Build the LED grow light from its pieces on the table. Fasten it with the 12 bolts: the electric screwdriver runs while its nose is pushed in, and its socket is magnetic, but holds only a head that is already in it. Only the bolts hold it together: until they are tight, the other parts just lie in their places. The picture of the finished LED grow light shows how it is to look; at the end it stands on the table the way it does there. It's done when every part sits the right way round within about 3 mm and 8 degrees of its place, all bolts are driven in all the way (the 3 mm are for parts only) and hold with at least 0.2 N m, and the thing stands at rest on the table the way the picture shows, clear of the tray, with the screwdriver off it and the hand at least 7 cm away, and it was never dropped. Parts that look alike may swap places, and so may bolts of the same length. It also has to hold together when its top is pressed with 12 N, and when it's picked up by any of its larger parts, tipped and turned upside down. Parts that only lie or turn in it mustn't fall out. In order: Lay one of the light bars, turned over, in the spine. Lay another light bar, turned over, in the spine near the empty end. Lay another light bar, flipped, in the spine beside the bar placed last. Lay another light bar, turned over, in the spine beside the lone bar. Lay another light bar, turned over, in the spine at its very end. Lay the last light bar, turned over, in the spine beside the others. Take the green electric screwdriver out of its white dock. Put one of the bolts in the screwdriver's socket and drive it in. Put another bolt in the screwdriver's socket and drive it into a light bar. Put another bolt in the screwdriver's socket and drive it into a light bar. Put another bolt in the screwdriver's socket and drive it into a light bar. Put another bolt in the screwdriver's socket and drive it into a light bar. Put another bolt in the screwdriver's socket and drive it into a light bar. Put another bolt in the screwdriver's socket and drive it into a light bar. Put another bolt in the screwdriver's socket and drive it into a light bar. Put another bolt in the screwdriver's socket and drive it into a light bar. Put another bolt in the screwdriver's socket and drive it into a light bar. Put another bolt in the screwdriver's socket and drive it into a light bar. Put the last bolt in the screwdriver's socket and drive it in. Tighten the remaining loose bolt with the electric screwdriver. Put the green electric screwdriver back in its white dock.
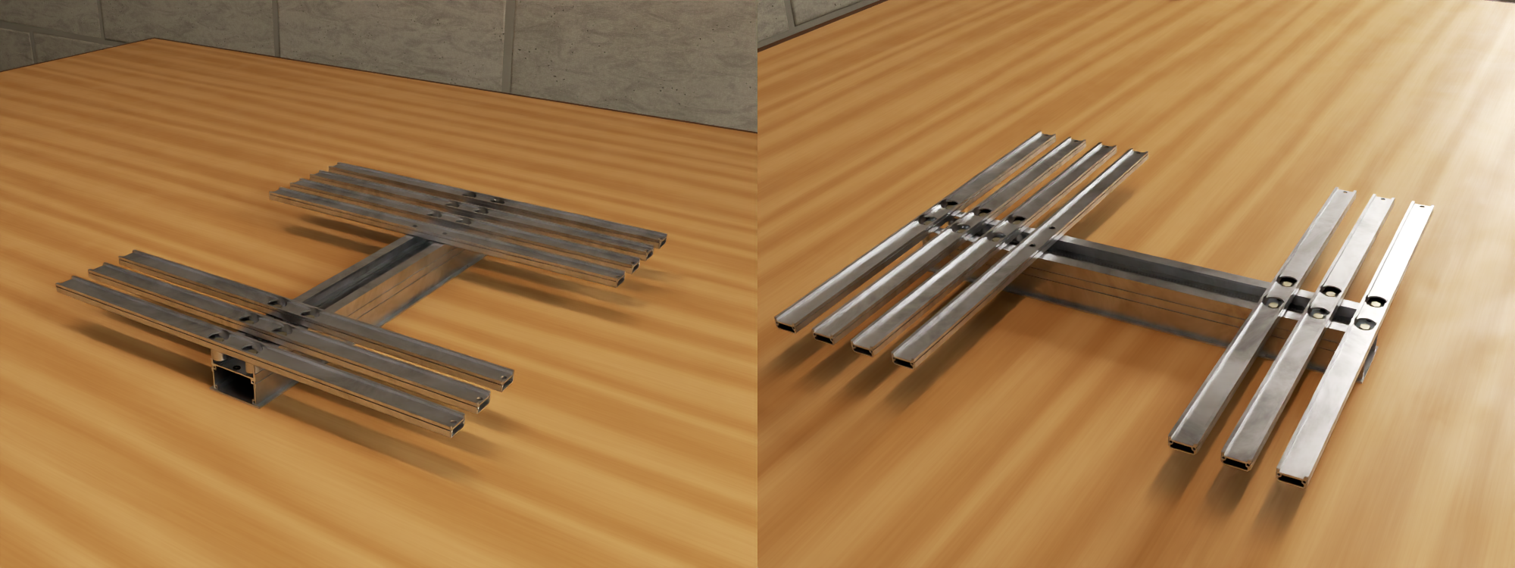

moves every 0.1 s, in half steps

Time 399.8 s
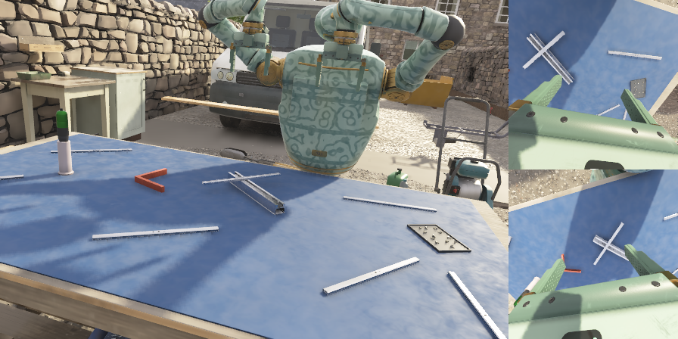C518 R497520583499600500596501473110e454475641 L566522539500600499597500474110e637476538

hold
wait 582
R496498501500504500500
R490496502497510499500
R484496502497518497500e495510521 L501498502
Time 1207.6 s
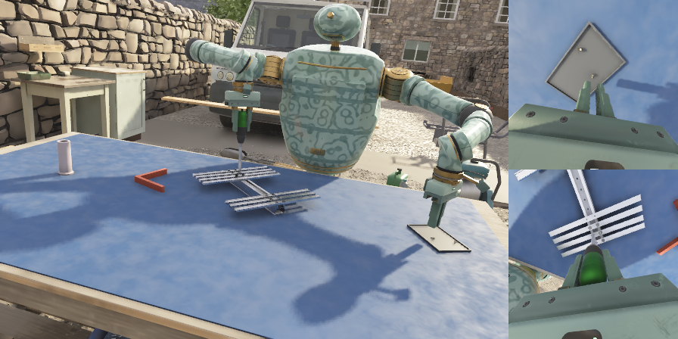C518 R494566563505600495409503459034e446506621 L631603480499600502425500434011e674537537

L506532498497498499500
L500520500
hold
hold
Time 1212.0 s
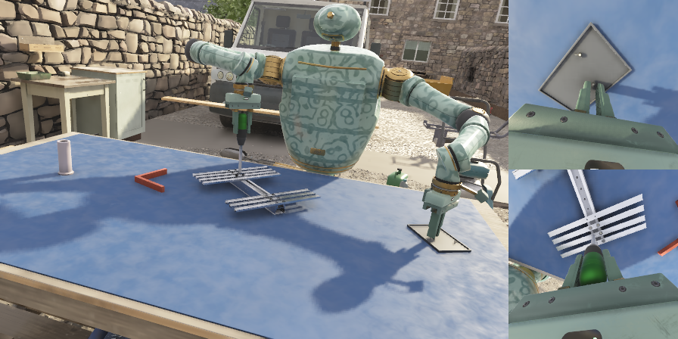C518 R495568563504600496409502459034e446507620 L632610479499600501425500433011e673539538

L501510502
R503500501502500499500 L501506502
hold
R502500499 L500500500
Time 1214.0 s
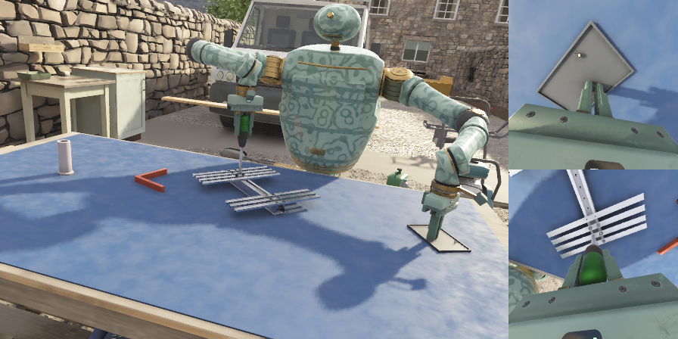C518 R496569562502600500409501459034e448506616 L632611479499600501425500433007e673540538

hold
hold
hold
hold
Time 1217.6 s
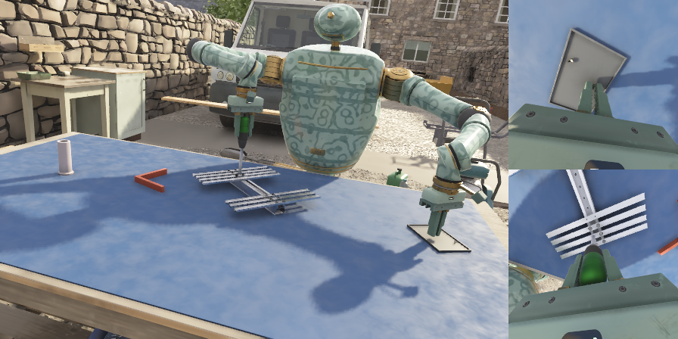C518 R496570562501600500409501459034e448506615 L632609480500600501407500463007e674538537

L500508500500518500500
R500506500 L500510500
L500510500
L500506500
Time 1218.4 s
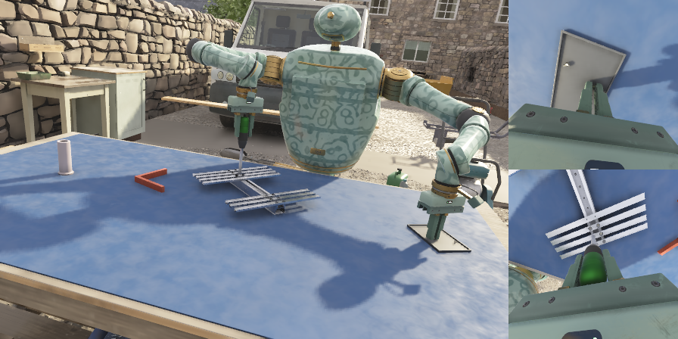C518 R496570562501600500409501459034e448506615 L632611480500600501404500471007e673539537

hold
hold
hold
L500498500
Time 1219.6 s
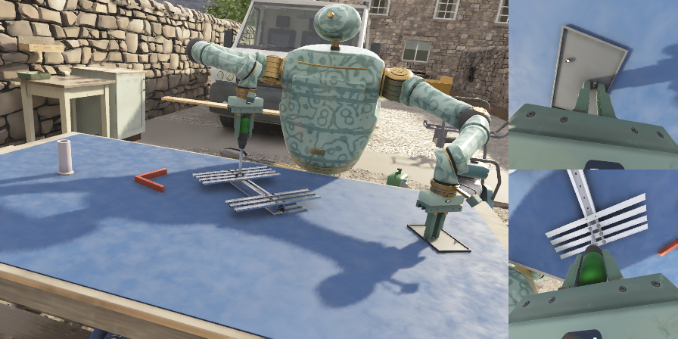C518 R496571562501600500409501459034e448506615 L632611482500600501404500471014e674539538

hold
hold
hold
hold
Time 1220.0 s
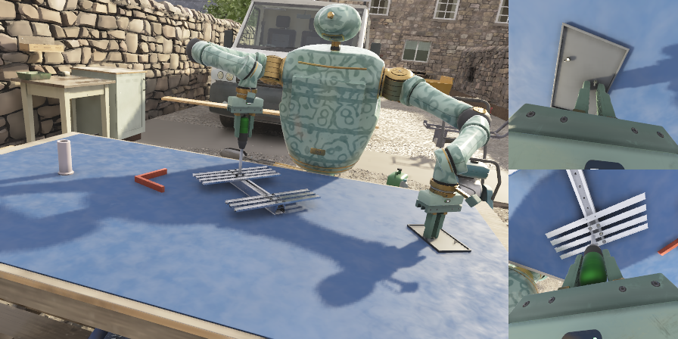C518 R496571562501600500409501459034e448506615 L632611482500600501404500471014e675539538

hold
hold
hold
hold
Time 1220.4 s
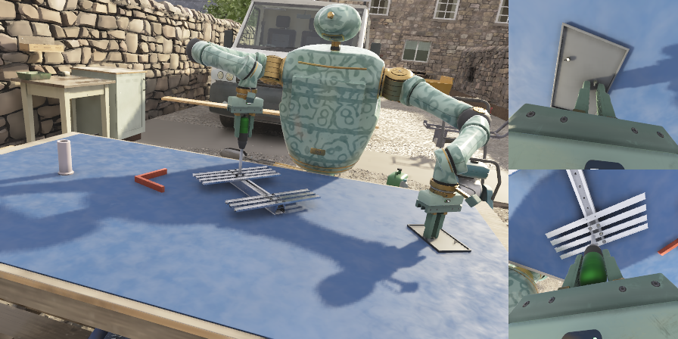C518 R496571562501600500409501459034e448506615 L632611482500600501404500471014e675539538

hold
hold
hold
hold
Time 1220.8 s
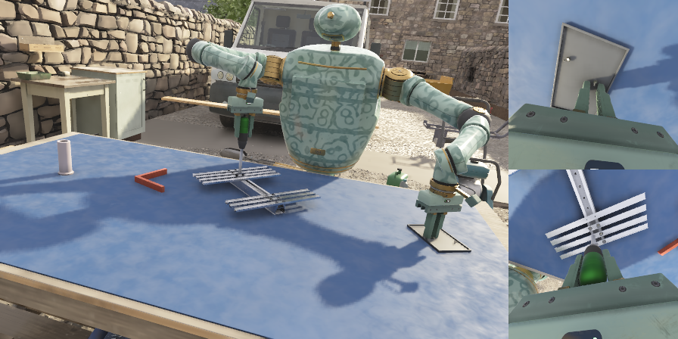C518 R496571562501600500409501459034e448506615 L632611482500600501404500471014e675539538

hold
hold
hold
hold
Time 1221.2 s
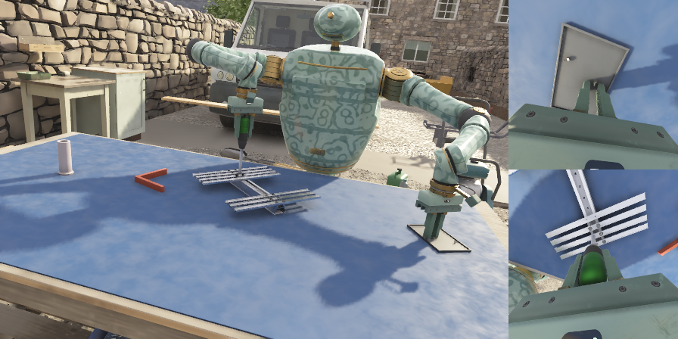C518 R496571562501600500409501459034e448506615 L632611482500600501404500471014e675539538

hold
hold
hold
hold
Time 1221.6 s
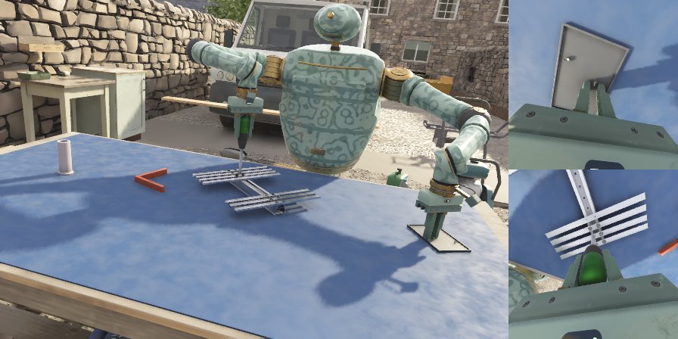C518 R496571562501600500409501459034e448506615 L632611482500600501404500471014e675539538

hold
hold
hold
hold
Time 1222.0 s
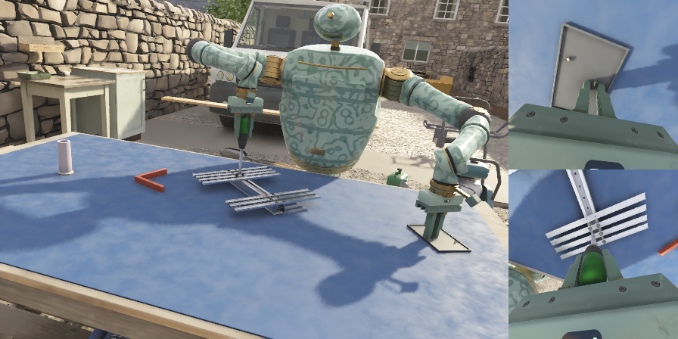C518 R496571562501600500409501459034e448506615 L632611482500600501404500471014e675539538

hold
hold
hold
hold
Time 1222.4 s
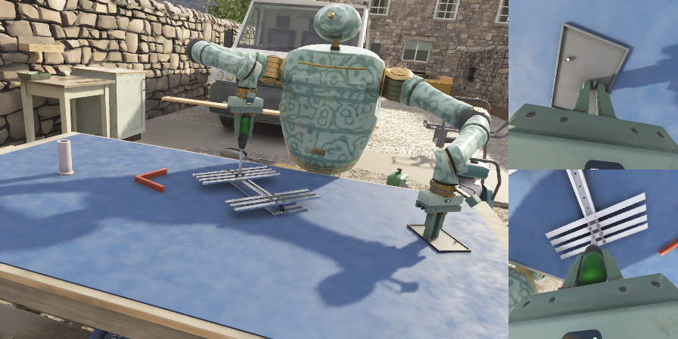C518 R496571562501600500409501459034e448506615 L632611482500600501404500471014e675539538

hold
hold
hold
hold
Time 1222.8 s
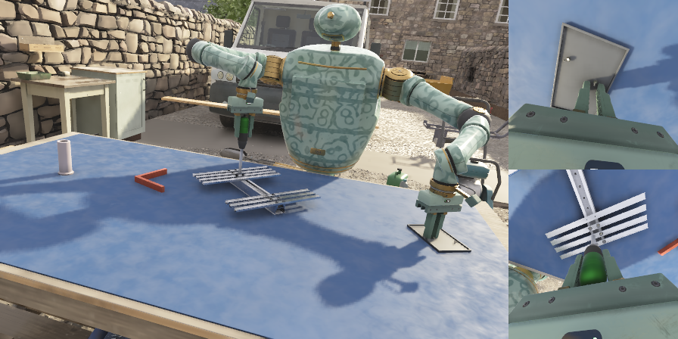C518 R496571562501600500409501459034e448506615 L632611482500600501404500471014e675539538

hold
hold
hold
hold
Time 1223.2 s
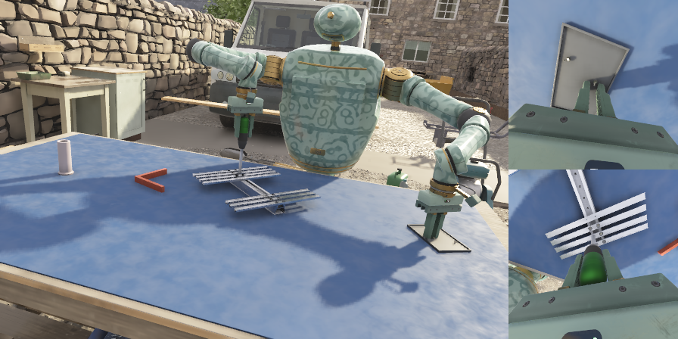C518 R496571562501600500409501459034e448506615 L632611482500600501404500471014e675539538

hold
hold
hold
hold
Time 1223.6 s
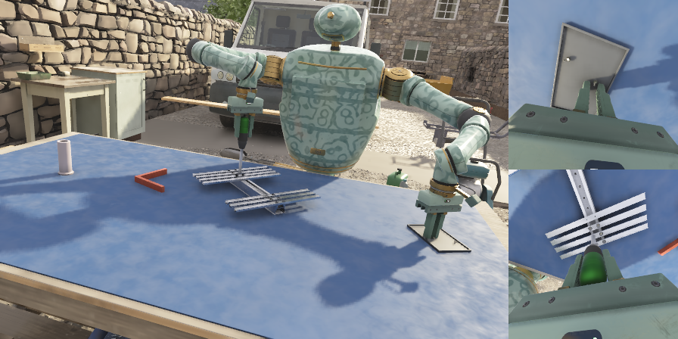C518 R496571562501600500409501459034e448506615 L632611482500600501404500471014e675539538

hold
hold
hold
hold
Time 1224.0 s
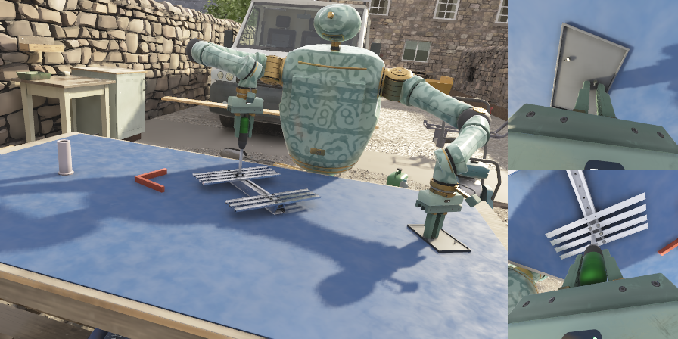C518 R496571562501600500409501459034e448506615 L632611482500600501404500471014e675539538

hold
hold
L498498501500500500495
hold
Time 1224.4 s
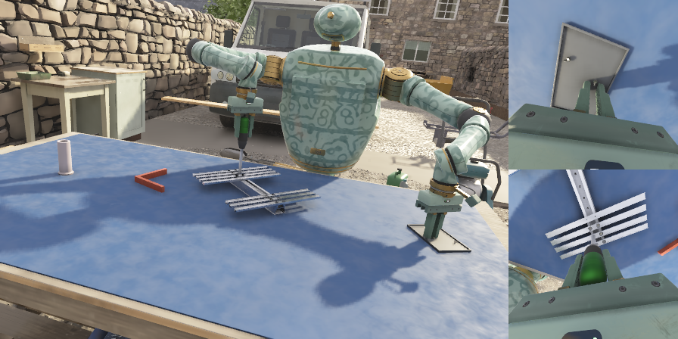C518 R496571562501600500409501459034e448506615 L632611482500600501404500471013e675539538

L500500500
hold
hold
hold
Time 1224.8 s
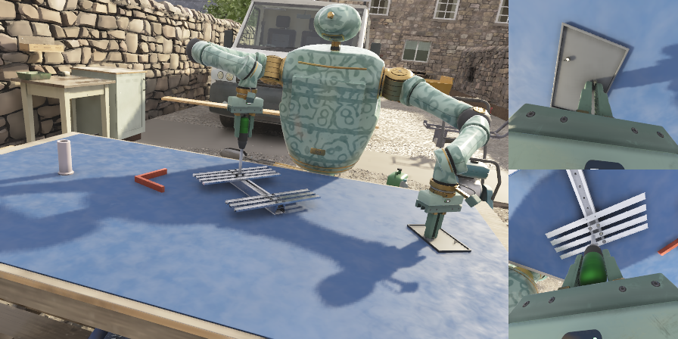C518 R496571562501600500409501459034e448506615 L632611482500600501404500471007e675539538

L500498500500500500493
hold
hold
hold
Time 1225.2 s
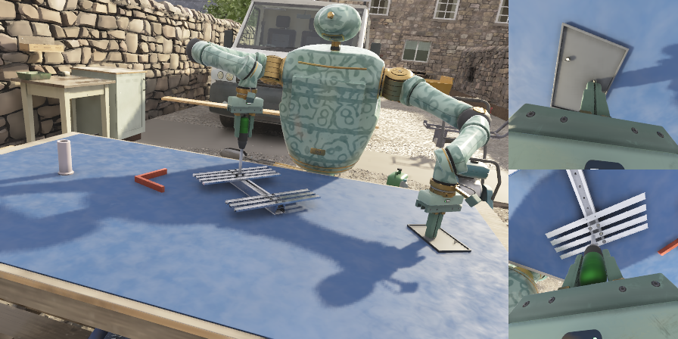C518 R496571562501600500409501459034e448506615 L632611482500600501404500471001e675539538

hold
hold
hold
L498494501
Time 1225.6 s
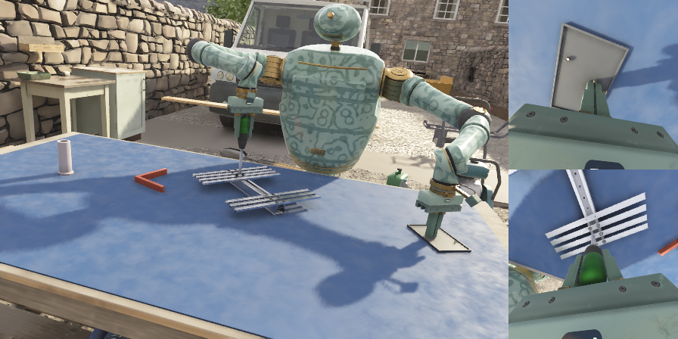C518 R496571562501600500409501459034e448506615 L632611482500600501404500471002e675539538

L498484501
L498466501
L493450505501504502500
L479442512502512506500
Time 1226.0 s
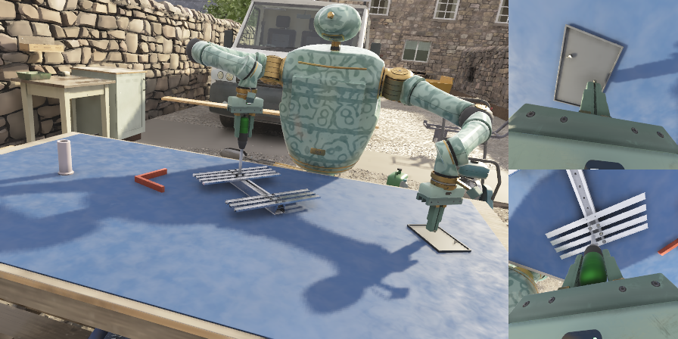C518 R496571562501600500409501459034e448506615 L631605482499600501404499472002e676536538

L457446521502522510500
L431464533504532516500
L411484543503542520500
L400494547501548525500
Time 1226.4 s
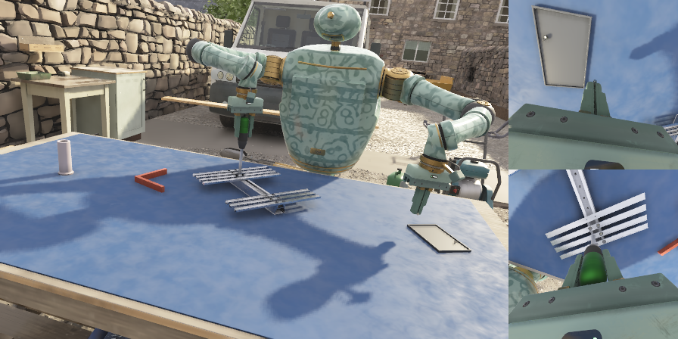C518 R496571562501600500409501459034e448506615 L618597489489599504401490494002e676534537

L395498549500548528500
L397498549497548527500
L397500550496548527500
L397500549492548529500
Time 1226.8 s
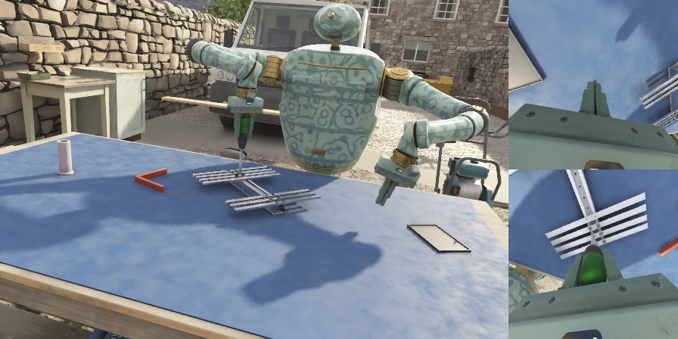C518 R496571562501600500409501459034e448506615 L596596500473596509409471530002e671538536

L397502549490548530500
R501506502 L398500548488546530500
L395500551487546533500
L397500550484544532500
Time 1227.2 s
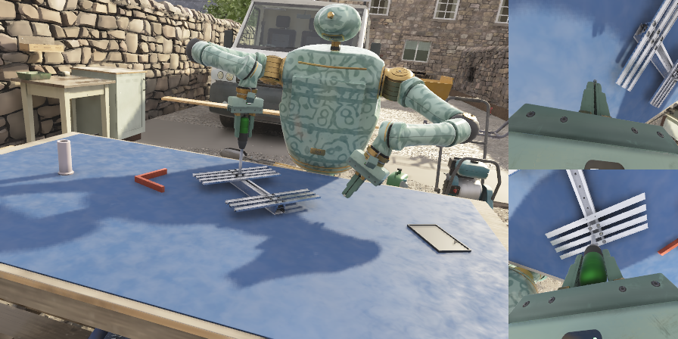C518 R496571562501600500409501459034e448506615 L574596511456589514433458561002e663545534

L397500550483542532500
L397498550481542533500
L399496550478540532500
L401498549478538532500
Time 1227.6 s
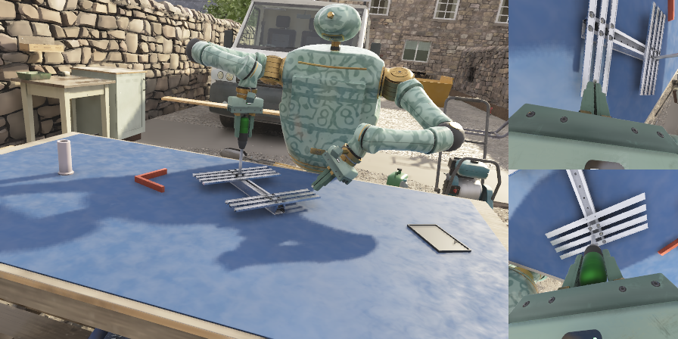C518 R496571562501600500409501459034e448506615 L553596521442580518466457583002e653552533

L397496550475538535500
L401496549475534535500
L400498547473532534500
L399500550471532535500
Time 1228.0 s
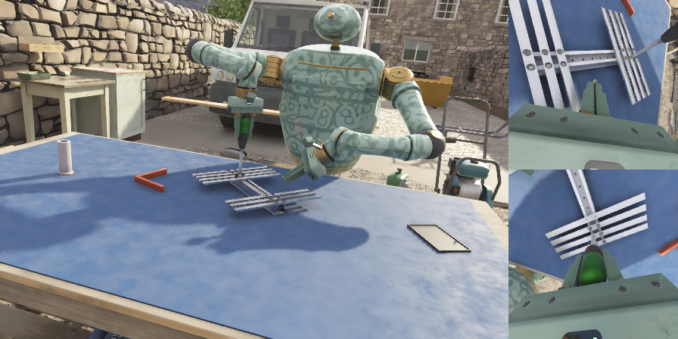C518 R496571562501600500409501459034e448506615 L531596532429567522500469595002e641559535

L402500546469530536500
L408502544470526533500
L420508537474520527500
L447520525482514520500
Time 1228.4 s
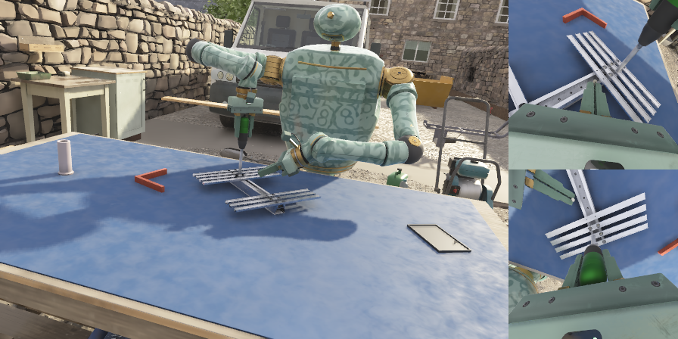C518 R496571562501600500409501459034e448506615 L514596541420555524523490597002e627566539

L473528513490506513500
L489530504496502506500
L496526501
L500518500
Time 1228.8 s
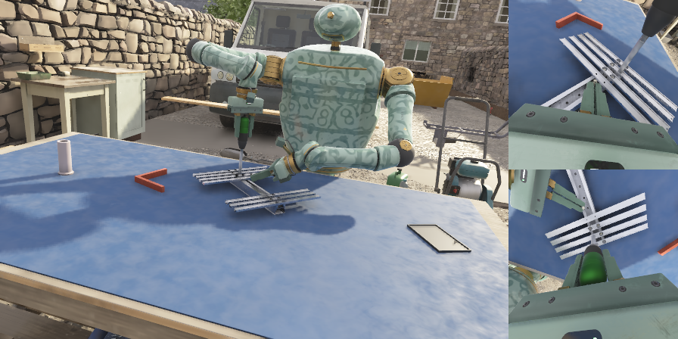C518 R496571562501600500409501459034e448506615 L508602543417550525528499596002e624569542

L502510499
hold
hold
L501504497499500498500
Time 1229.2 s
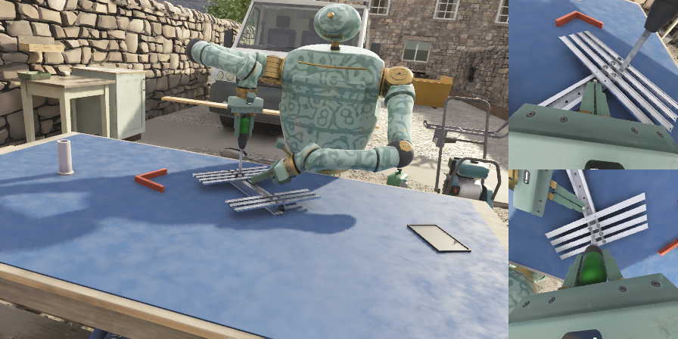C518 R496571562501600500409501459034e448506615 L508603543417550525528499596002e624570543

hold
hold
hold
hold
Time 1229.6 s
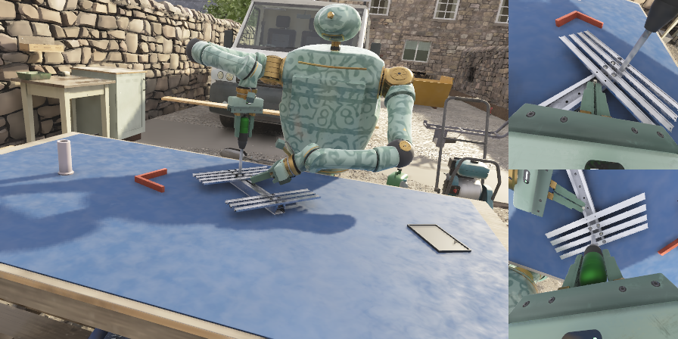C518 R496571562501600500409501459034e448506615 L508603543417550525528499596002e624570543

hold
hold
hold
hold
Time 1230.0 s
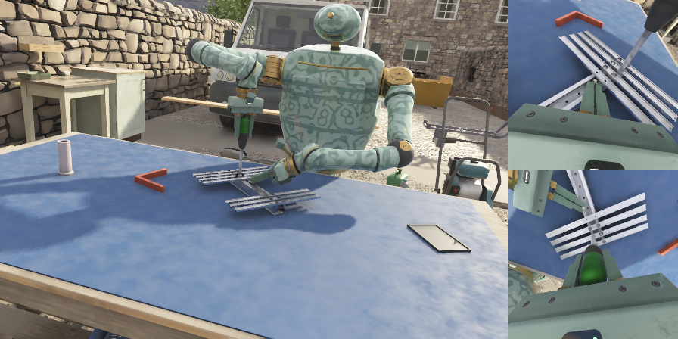C518 R496571562501600500409501459034e448506615 L508603543417550525528499596002e624570543

hold
hold
hold
hold
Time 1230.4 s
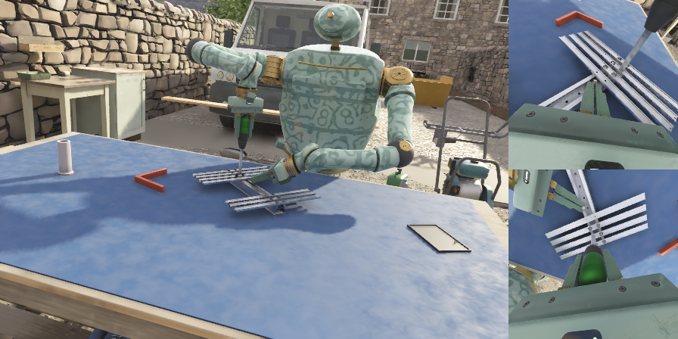C518 R496571562501600500409501459034e448506615 L508603543417550525528499596002e624570543

hold
hold
hold
hold
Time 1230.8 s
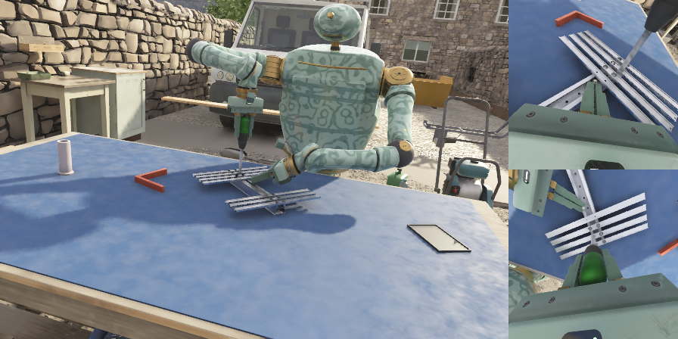C518 R496571562501600500409501459034e448506615 L508603543417550525528499596002e624570543

hold
R500504500
R500502500
R500498500
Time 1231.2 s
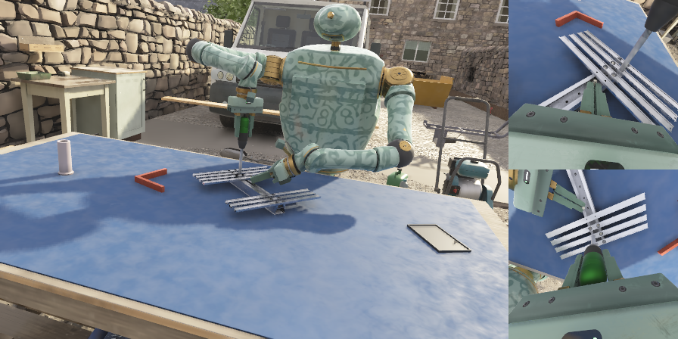C518 R496571562501600500409501459034e448506615 L508603543417550525528499596002e624570543

R501494502
R501492502
R500490500
R500486500
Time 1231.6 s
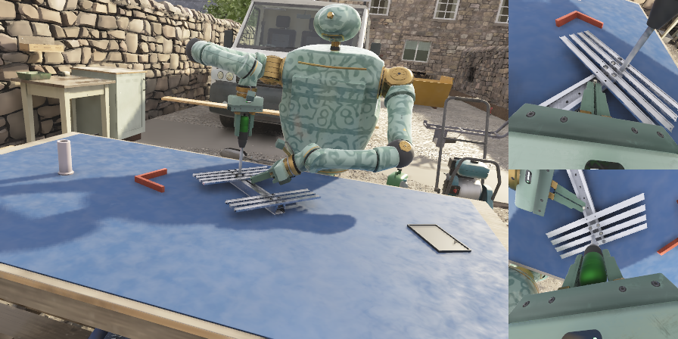C518 R496569562501600500409501459034e448506615 L508603543417550525528499596002e624570543

R500482500
R500480500500502500500
R495484498500508500500 L500502500
R492490495500514500500 L500498500
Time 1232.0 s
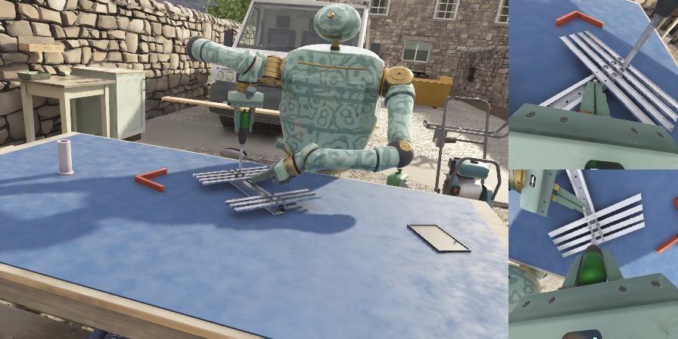C518 R496566562502600500408501460034e448504616 L508603543417550525528499596002e624570543

R486496491500524500500 L500490500
R480498488500530500500 L499484498
R481498490500530500500 L494488496
R484500491500524500500 L486494492
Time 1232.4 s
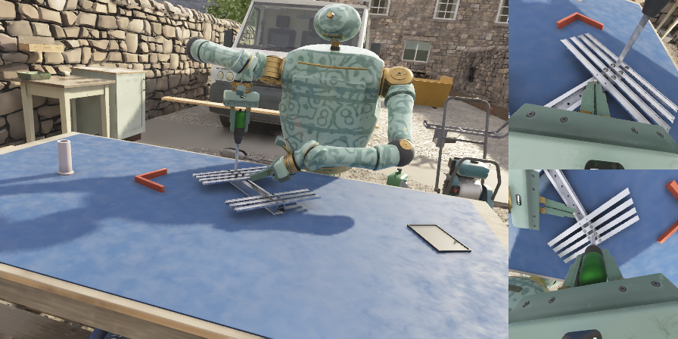C518 R492566559502600500402502480034e448505616 L507601543417551524528499596002e623568542

R490504495500516500500 L478496487
R496506500 L473498485
R500506500 L480498488
L489500494
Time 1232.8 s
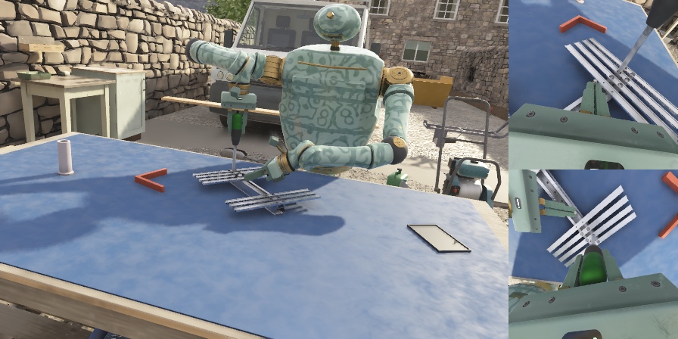C518 R490568559502600500401502487034e448506616 L503600540418551525528499596002e618567542

R503500501 L497500497
R501498502
hold
hold
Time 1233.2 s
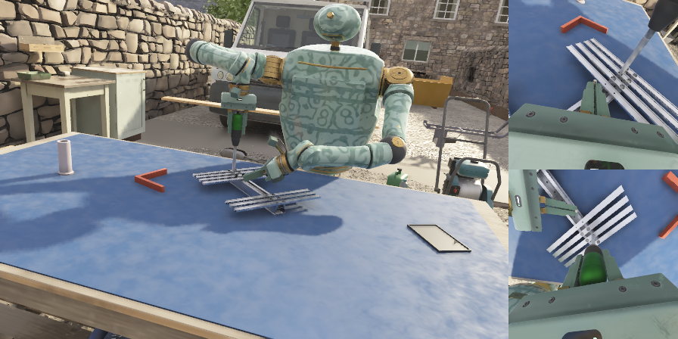C518 R490568559502600500401502487034e448506616 L502601539417551524528499596002e617567542

hold
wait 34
R501502502 L501500502
R502504499 L501504502
R502504499 L501510502
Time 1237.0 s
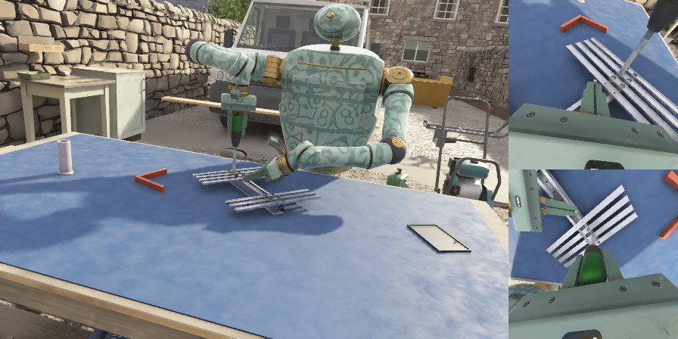C518 R491569558502600500401502487034e448507616 L502601540417551524528499596002e617567542

L500514500
R499500503 L502510499
L502504499
R501498502 L503504501
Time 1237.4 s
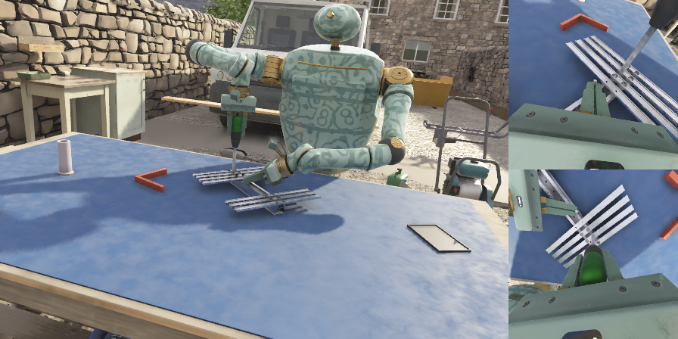C518 R490570559502600500401502487034e447507616 L502603539417550525528499596002e617568543

R503498501
R503500501
R501502502
R501506502
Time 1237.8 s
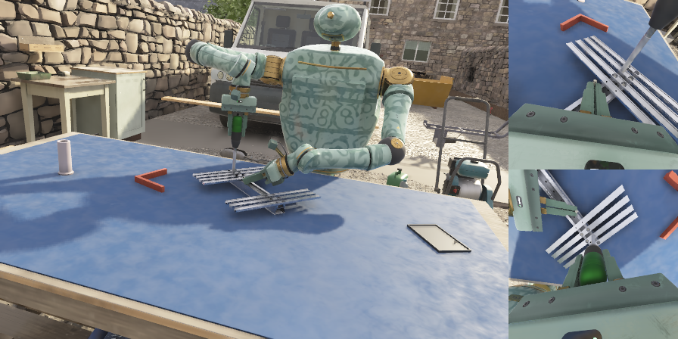C518 R491570559501600499401501487034e448507616 L502603539417550524528499596002e617568543

R500510500
hold
R501506502
R501506502
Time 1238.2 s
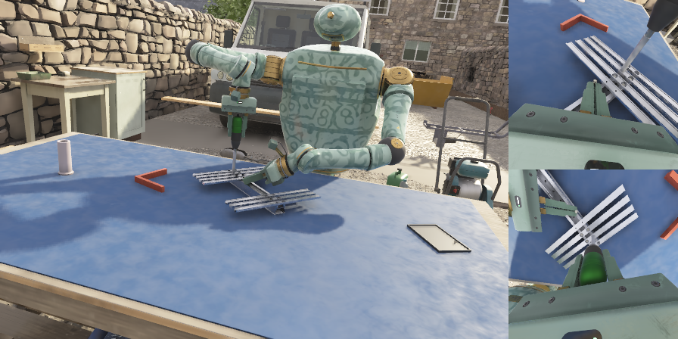C518 R491570559501600500401501487034e448508616 L502603540417550524528499596002e617568543

hold
hold
hold
hold
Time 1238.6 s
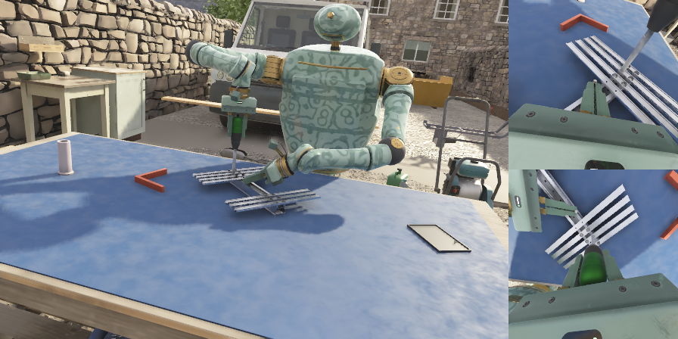C518 R491570559501600500401501487034e448508616 L502603540417550524528499596002e617568543

R500506500
hold
L500504500
R501506502
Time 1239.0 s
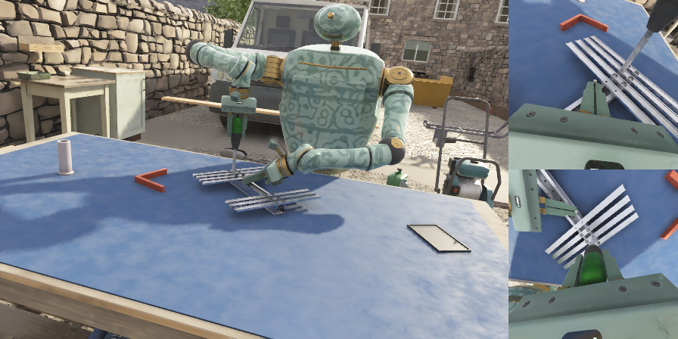C518 R491571559501600500401501487034e448508616 L502603540417550524528499596002e617568543

hold
hold
hold
hold
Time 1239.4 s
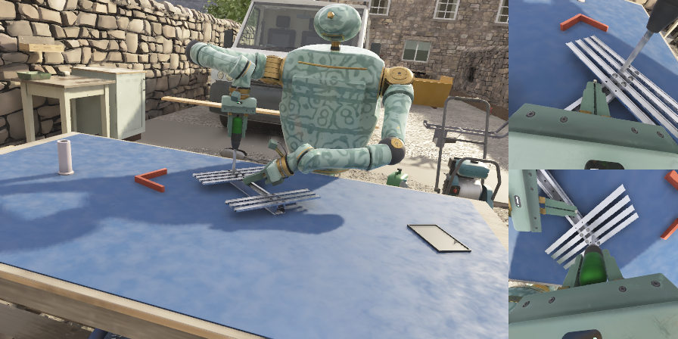C518 R491571559501600500401501487034e448508616 L502603540417550524528499596002e617568543

hold
hold
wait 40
R500504500
R500500500
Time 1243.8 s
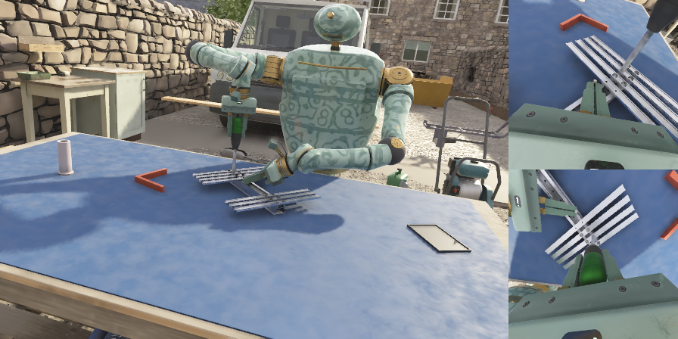C518 R491571559501600500401501487034e448508616 L502603540417550524528499596002e617568543

R501496502
R501494502
R501490502
R500482500
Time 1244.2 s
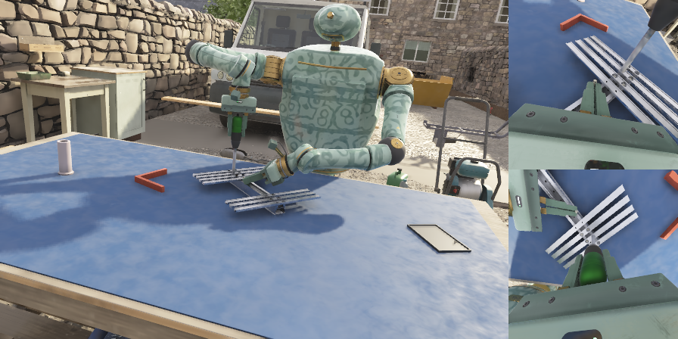C518 R491570559501600499401501487034e447507616 L502603539417550525528499596002e617568543

R500466500e503478503
R499454498499502498500
R501450491493506494500 L503502501
R500458478488512485500 L503500501
